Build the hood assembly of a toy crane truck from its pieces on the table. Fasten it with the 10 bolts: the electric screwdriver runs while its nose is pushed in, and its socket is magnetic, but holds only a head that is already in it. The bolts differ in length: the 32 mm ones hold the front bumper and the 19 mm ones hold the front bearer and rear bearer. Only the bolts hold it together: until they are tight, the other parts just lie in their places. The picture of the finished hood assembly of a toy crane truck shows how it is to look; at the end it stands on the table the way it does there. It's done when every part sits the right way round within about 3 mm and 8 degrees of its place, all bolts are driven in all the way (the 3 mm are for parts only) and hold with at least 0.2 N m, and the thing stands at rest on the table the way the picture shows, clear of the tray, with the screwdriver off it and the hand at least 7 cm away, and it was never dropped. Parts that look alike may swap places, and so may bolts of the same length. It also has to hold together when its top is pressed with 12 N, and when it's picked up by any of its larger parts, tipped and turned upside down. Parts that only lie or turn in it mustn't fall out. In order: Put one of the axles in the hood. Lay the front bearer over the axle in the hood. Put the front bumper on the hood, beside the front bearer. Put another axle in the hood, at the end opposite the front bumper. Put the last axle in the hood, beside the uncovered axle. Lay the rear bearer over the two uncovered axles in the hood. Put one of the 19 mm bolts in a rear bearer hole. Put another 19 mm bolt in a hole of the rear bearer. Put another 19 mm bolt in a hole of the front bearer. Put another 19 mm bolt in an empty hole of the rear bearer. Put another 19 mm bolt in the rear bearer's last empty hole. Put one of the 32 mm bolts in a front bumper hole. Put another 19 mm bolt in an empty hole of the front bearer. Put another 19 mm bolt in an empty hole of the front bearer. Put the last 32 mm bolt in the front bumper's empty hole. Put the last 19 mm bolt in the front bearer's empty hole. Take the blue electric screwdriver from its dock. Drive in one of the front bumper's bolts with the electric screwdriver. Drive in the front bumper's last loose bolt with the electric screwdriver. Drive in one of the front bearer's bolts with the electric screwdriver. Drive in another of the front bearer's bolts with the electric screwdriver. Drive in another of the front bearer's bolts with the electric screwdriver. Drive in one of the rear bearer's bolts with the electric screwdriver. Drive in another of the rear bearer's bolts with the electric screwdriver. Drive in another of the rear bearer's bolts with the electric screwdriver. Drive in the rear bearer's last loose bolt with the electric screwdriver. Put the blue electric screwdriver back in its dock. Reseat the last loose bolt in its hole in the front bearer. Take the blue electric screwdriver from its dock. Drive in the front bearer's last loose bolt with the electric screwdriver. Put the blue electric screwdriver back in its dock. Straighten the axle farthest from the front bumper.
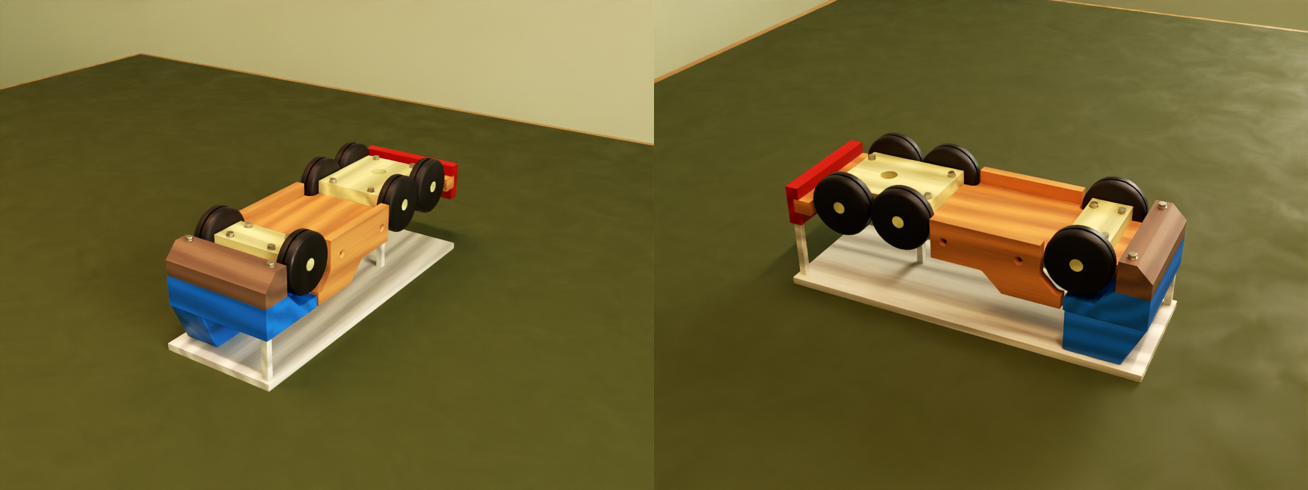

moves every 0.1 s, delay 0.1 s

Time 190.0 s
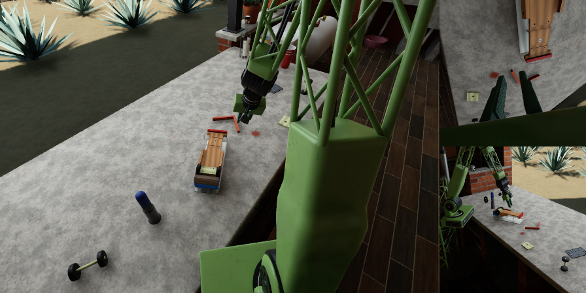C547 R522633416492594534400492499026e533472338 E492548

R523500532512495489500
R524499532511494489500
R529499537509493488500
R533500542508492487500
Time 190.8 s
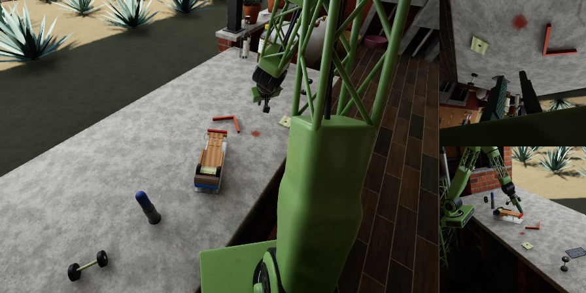C547 R548632448516581557406530484026e539480355 E492548

R536501543508499483500
R536501542506500483500
R536501542506501483500
R536502542505502483500
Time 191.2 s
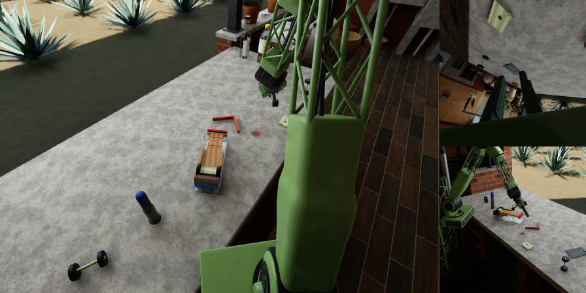C547 R566632469536567565418556488026e541488368 E492548

R534503542504502482500
R535503541503503482500
R536504540503504482500
R536505540502504482500
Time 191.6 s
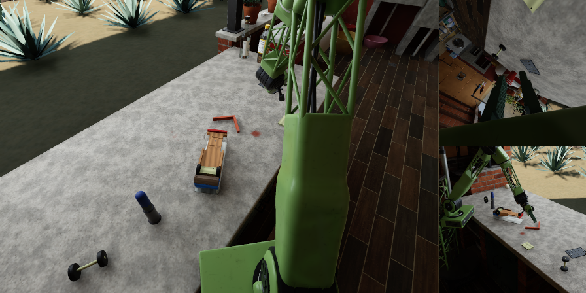C547 R579633485553555565432573493026e544500383 E492548

R535505540501505482500
R534506540501506482500
R534508540500506482500
R535508539499507482500
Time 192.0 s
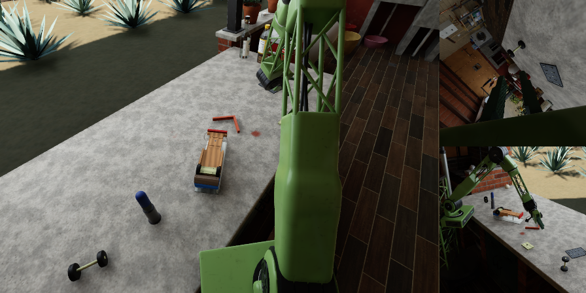C547 R595635502570538560453588498026e547515399 E492548

R534509538499509483500
R533510538499510483500
R533512537499510484500
R533514536498511485500
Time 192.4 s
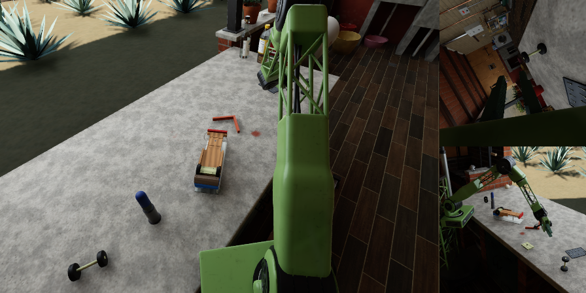C547 R612640520587519546478598501026e550536415 E492548

R531516535498512486500
R528520534499512487500
R526525530500511489500
R522528525500510491500
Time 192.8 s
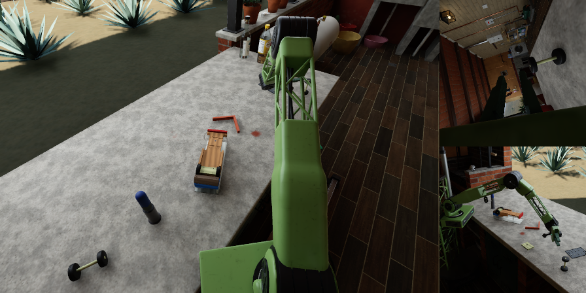C547 R623647533595506531494600501026e555564429 E492548

R515528517499507494500
R508525511499504496500
R504517506
R501511503500500499500
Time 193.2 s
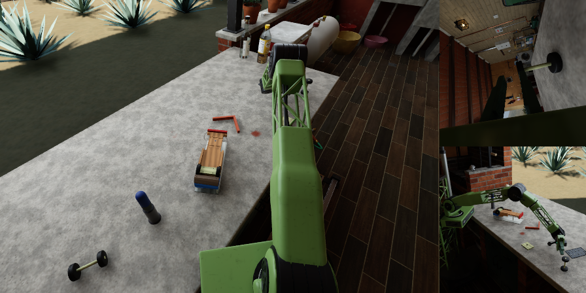C547 R628657538597500523500600500026e557582435 E492548

R500504501
R499502501
hold
hold
hold
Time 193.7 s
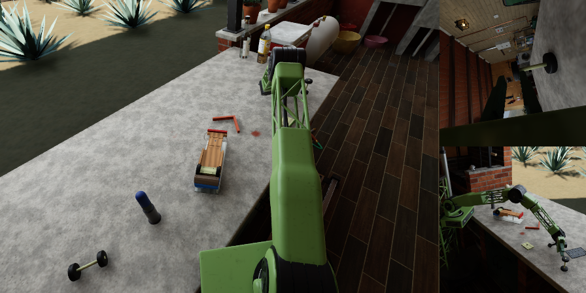C547 R628658538597500524500600500026e557583436 E492548

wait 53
R502501503
R504503507
R505504508
R505503507
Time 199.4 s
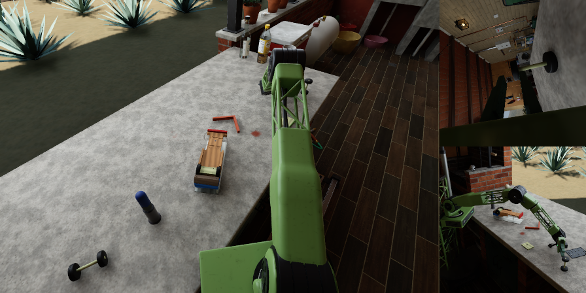C547 R629659541597500523500600500026e558586436 E492548

R508501506
R511501504
R514500503
R515500504
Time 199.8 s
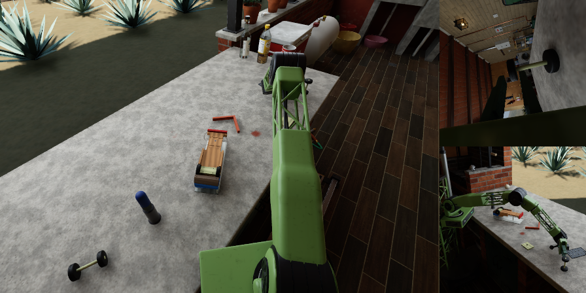C547 R633659543597500523500600500026e561589437 E492548

R513500503
R508500501
R503499501500500500500
R500500501
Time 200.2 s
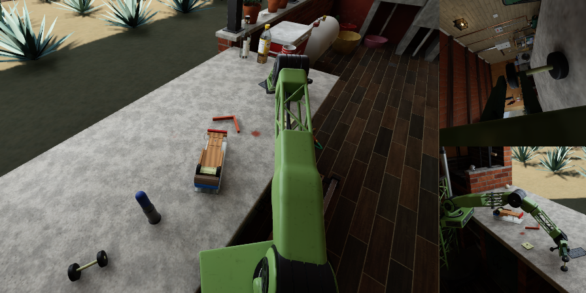C547 R637659544597500523500600500026e563590437 E492548

hold
R500500500500500500474
hold
hold
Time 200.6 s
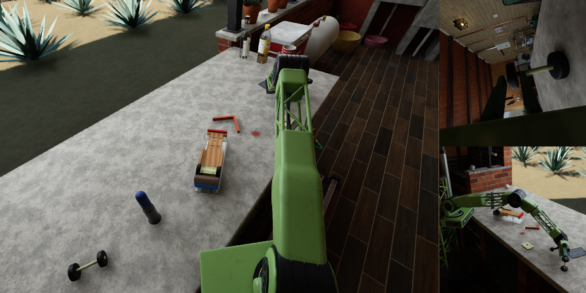C547 R637659544597500523500600500014e563590437 E492548

hold
hold
hold
hold
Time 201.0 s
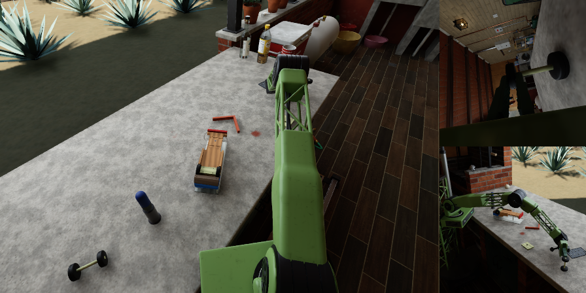C547 R637659544597500523500600500013e563590437 E492548

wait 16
R500497500
R500493500
R500485500
R499478499
R498473497500500501500
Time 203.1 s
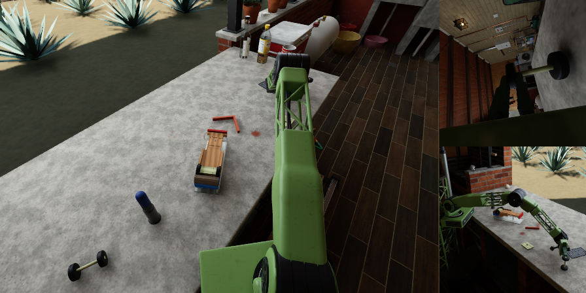C547 R637653544597500523500600500013e563586436 E492548

R495473495500500502500
R489473489499501505500
R480475481497501509500
R472477473496501512500
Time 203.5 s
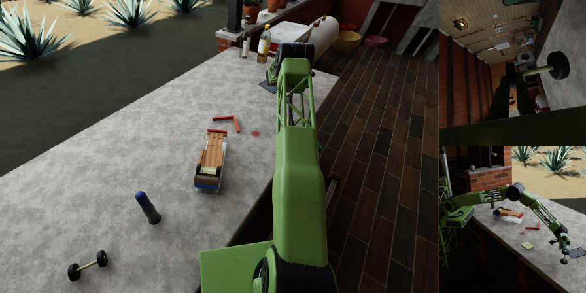C547 R632642539597507523493600498013e559569431 E492548

R467481467496502514500
R464486464496502515500
R462489463496502516500
R462492462496502517500
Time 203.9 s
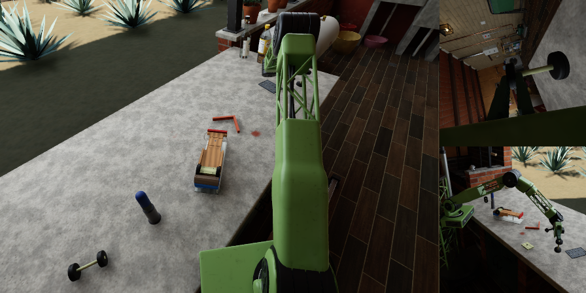C547 R619635526594526521475597493013e551545420 E492548

R461494462496502517500
R460494462497502516500
R459496463497503516500
R459497462498503516500
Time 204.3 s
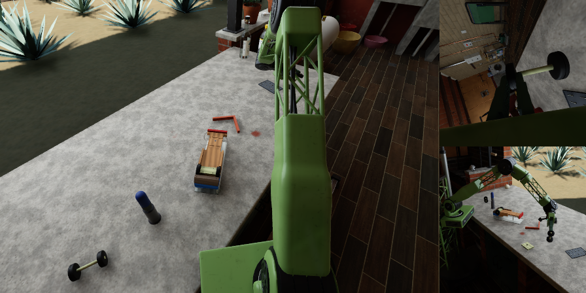C547 R602633509586548518453588490013e544526407 E492548

R460498462498503516500
R460498462498503516500
R458499463499503516500
R458499462499502516500
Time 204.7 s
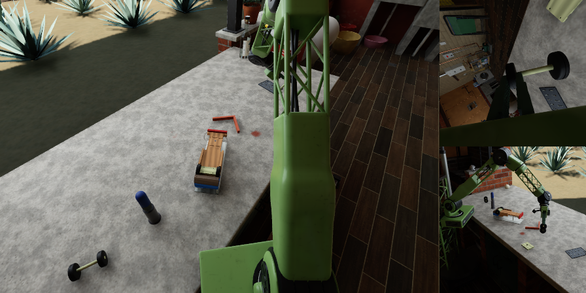C547 R584632492573567513434575490013e538511395 E492548

R458498461499503516500
R457500461500503516500
R458502462500503516500
R458502462499503515500
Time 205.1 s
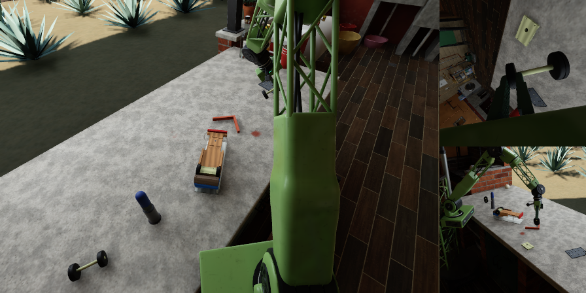C547 R566631475557581511419558492013e534499382 E492548

R457503462499504515500
R457503462500504514500
R457502462500504514500
R457503462500504514500
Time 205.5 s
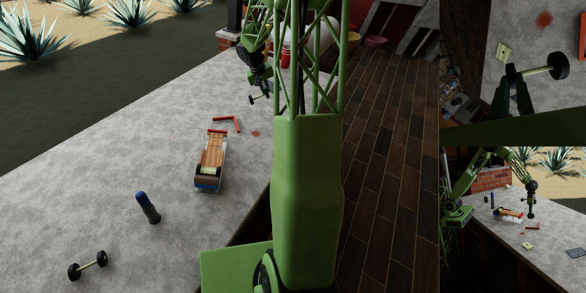C547 R547632458540591509408540497013e530491370 E492548

R458504461500504514500
R457505462499504513500
R457506462499504512500
R458507463499505512500
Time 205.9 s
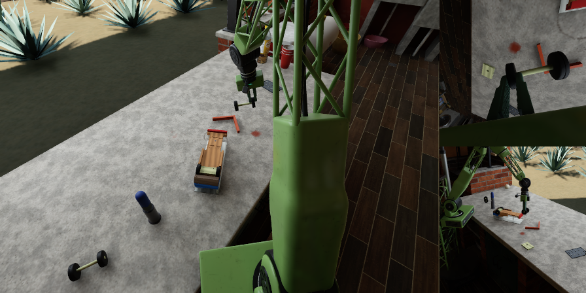C547 R527634439520598507402520503013e526484360 E492548

R459507462499505511500
R460509463499504510500
R460512463499504510500
R464516468498504508500
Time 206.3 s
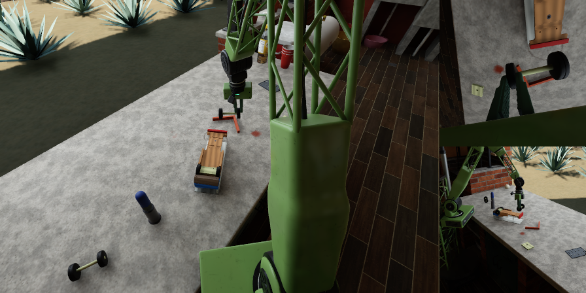C547 R511637424508600505401507509013e521481353 E492548

R471519474497503506500
R480522481496502504500
R489525489497502502500
R495524496498501501500
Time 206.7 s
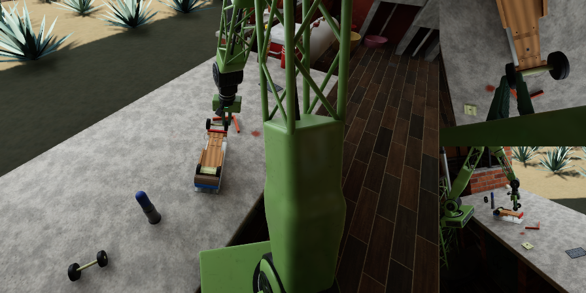C547 R500647413500600501401500513013e516484357 E492548

R498519499
R499514500
R499509500
R500504500
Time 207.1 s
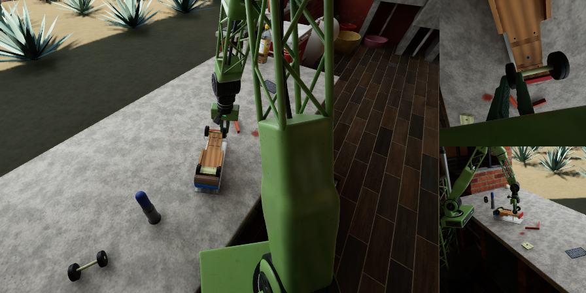C547 R500654413500600500401500513013e514487362 E492548

hold
R500501500
hold
hold
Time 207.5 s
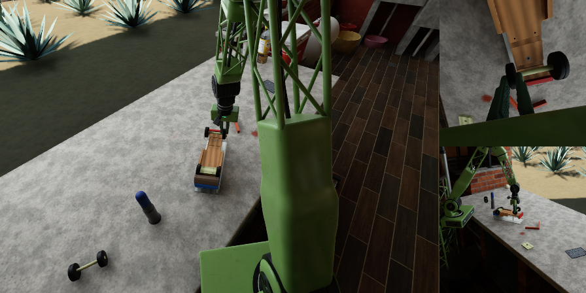C547 R500654413500600500401500513013e514488363 E492548

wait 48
R501501501
R501503502500500499500
R501504502
R500504501
R500505501
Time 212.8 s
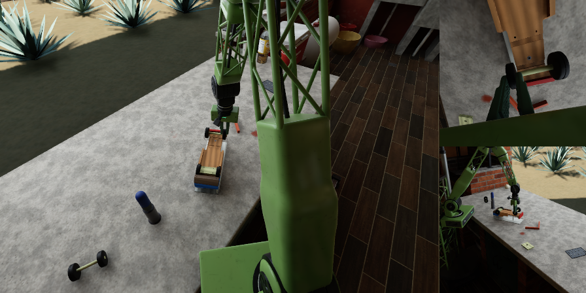C547 R500656414501600500401501513013e513489365 E492548

R500506501
R500506500
R500505500
R500505500
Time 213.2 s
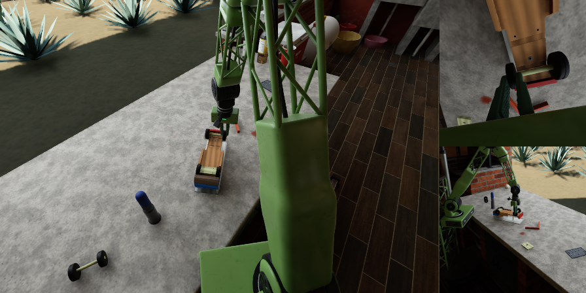C547 R500658414501600500401501513013e513490367 E492548

R500506500
R500506500
R500505500
R500505499
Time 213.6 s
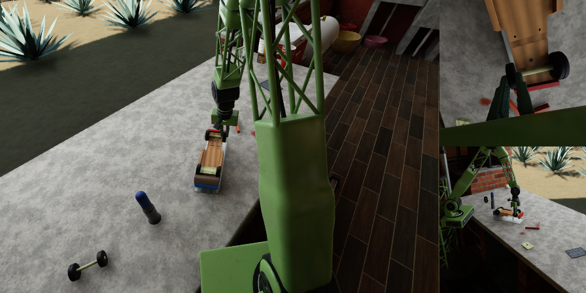C547 R500661414501600500401501513013e512492369 E492548

R500505500
R500505500
R500504500
R500503500
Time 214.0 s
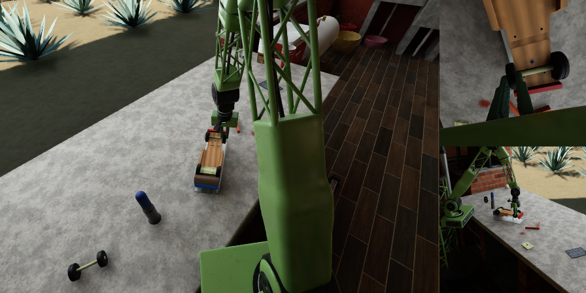C547 R500663414501600500401501513013e512493370 E492548

R500500500500500500500
hold
hold
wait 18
R500500500500500500514
